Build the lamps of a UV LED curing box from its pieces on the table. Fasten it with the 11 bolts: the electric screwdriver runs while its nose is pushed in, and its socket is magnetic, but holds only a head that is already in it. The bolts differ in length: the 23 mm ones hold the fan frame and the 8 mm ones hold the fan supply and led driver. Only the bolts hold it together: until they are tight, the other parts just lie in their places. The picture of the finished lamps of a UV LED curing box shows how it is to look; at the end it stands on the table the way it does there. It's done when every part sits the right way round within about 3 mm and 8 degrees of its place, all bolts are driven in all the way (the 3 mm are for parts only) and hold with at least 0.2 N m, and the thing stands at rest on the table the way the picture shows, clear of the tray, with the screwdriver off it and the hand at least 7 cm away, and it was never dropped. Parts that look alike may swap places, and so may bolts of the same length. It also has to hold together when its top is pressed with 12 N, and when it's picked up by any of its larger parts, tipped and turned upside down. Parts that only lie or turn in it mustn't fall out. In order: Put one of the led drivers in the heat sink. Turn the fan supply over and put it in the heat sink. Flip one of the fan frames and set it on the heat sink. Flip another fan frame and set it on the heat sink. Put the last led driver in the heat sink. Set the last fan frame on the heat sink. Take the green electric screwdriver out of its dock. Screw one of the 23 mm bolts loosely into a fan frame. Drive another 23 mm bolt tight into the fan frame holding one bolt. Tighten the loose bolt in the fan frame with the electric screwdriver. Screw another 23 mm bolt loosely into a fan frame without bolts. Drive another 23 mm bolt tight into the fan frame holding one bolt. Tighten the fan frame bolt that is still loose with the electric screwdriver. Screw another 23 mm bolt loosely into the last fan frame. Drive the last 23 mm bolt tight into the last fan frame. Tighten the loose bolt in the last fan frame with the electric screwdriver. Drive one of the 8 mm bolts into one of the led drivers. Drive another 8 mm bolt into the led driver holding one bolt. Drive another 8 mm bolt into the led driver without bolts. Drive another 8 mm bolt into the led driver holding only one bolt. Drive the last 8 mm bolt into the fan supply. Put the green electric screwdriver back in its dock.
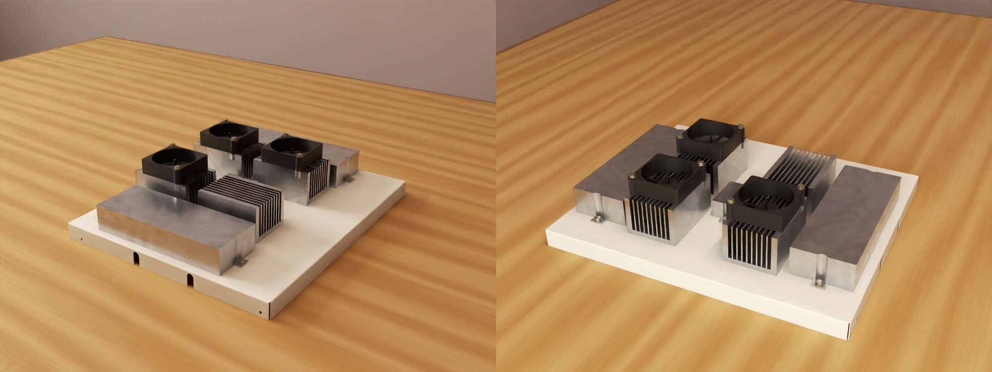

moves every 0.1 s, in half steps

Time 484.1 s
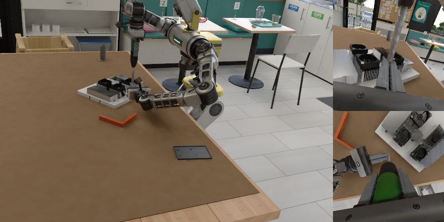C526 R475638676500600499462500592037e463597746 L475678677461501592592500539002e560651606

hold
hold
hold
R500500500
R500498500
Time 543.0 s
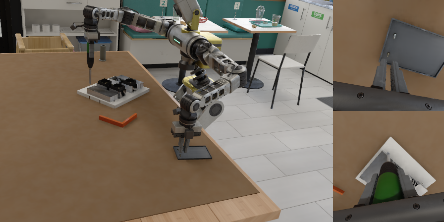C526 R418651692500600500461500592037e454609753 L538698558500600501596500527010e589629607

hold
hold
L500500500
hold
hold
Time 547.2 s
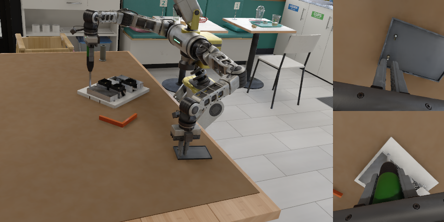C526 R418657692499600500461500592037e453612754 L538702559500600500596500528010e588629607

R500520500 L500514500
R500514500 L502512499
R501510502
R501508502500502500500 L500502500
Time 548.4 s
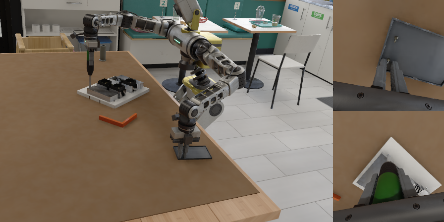C526 R418661692500600500462500592037e453614754 L538704559500600500596500528010e588630607

R498506501
hold
hold
hold
R500504500
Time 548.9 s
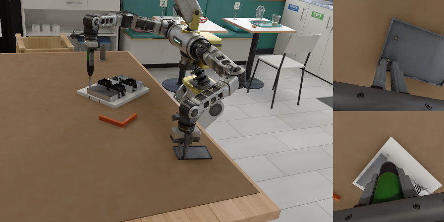C526 R418661692500600500462500592037e452615755 L538704559500600500596500528010e588630607

R503504500
hold
hold
R500502500
R500500500
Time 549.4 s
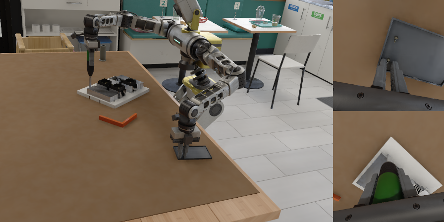C526 R418662692499600499462500593037e452615755 L538704559500600500596500528010e588630607

R499500498
R499500498
hold
hold
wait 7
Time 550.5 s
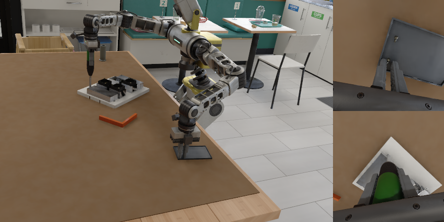C526 R418661692500600500462500592037e453615755 L538704559500600500596500528010e588630607

L500500500500500500497
hold
R500504500 L500500500500500500497
R500506500
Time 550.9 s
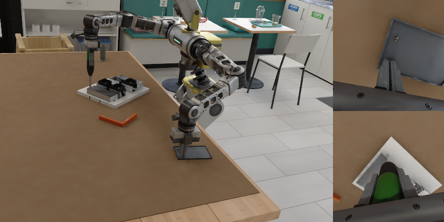C526 R418661692500600500462500592037e452615755 L538704559500600500596500528002e588630607

R498510501
R498510501
R500510500
L500500500500500500508
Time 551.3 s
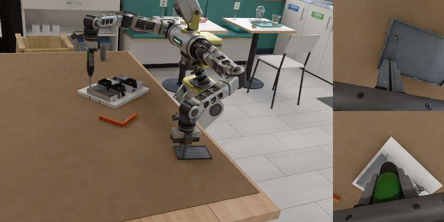C526 R418662692499600500462500592037e452615755 L538704559500600500596500528002e588630607

hold
hold
R499508498
L499494498
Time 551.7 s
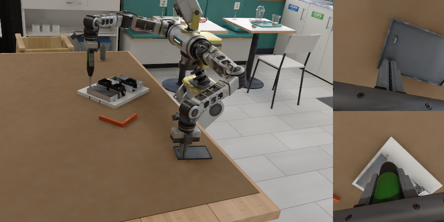C526 R418662692500600500462500592037e452615755 L538704559500600500596500528002e588630607

L499484498
R498508501 L500482500
R498508501 L498486501
L497490500
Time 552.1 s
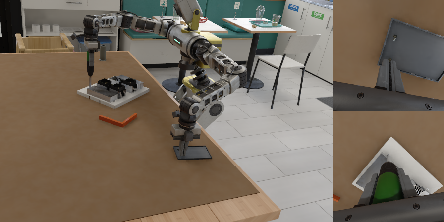C526 R418662692500600500462500592037e452615755 L538701559500600500596500528002e589629607

R500510500
hold
hold
hold
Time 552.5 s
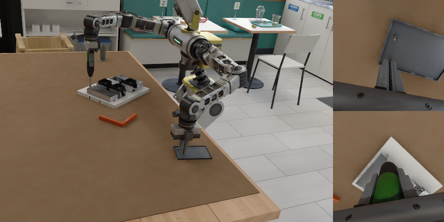C526 R418663692499600500462500592037e452615755 L538700559500600500596500528002e588629607

hold
hold
hold
hold
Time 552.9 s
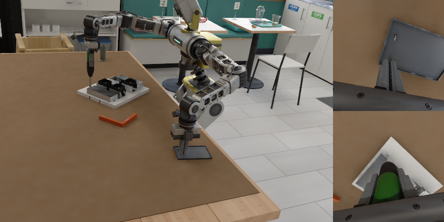C526 R418663692499600500462500592037e452615755 L538700559500600500596500528002e588629607

hold
hold
hold
hold
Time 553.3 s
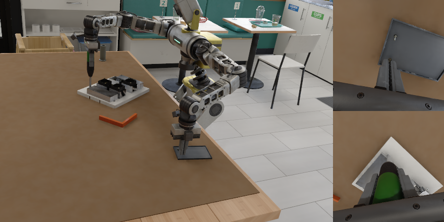C526 R418663692499600500462500592037e452615755 L538700559500600500596500528002e588629607

hold
hold
hold
hold
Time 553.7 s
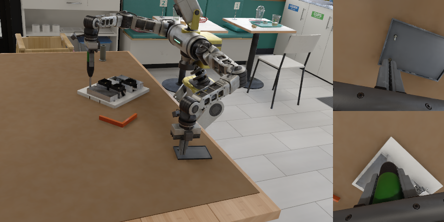C526 R418663692499600500462500592037e452615755 L538700559500600500596500528002e588629607

hold
hold
hold
R500506500500500500500
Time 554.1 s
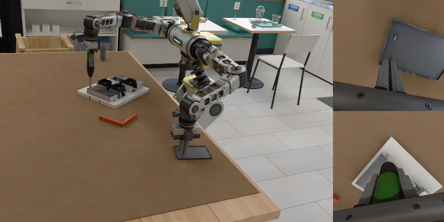C526 R418663692499600500461500592037e452615755 L538700559500600500596500528002e588629607

hold
hold
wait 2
L500500503
R499504498 L492498515504500502500
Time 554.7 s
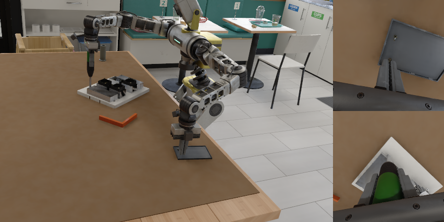C526 R418663692499600499462500592037e452615756 L538700560499600501596500528002e589629607

R499498498 L484496530511500504500
R499490498 L470492555518498506500
R500482500 L459490578523498509500
R501464502 L455488589528498511500
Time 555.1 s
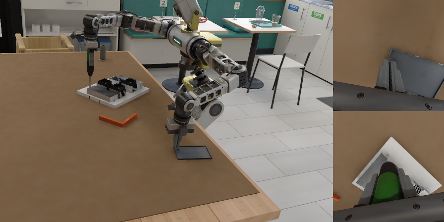C526 R418661692500600500461500592037e452615755 L530699573494599515596501529002e589628607

R507448499 L455486592532496512500
R525448492 L452486594532496512500
R546450486 L450486596532498512500
R570452480 L451484593532498512500
